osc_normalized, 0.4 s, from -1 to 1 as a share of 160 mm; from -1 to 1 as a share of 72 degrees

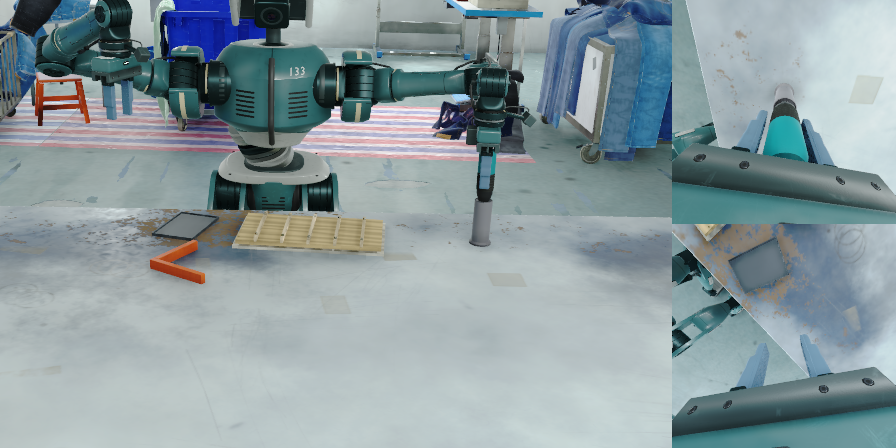R 380 -318 257, 0 0 -100, 90 -44 0, 44. L 466 468 146, 1 0 -100, 99 -17 1, 46. Base. Camera 2244 73 705, -94 4 -35, 3 100 3

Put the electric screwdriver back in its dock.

[0.000, 0.000, 0.000, 0.000, 0.000, 0.000, 0.20, 0.000, 0.000, 0.000, 0.000, 0.000, 0.000, -0.12, 0.000, 0.000, 0.000]
